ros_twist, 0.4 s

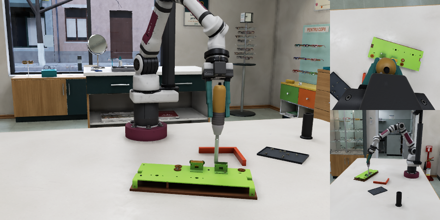R 470 118 190, 37 -7 -93, -17 -98 1, 35. Camera 1318 -231 385, -95 22 -20, 23 97 1

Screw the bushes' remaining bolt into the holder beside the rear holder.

twist: {linear: {x: -0.005, y: -0.090, z: 0.099}, angular: {x: 0.04, y: -0.13, z: 0.02}}
gripper: {position: 0.000}
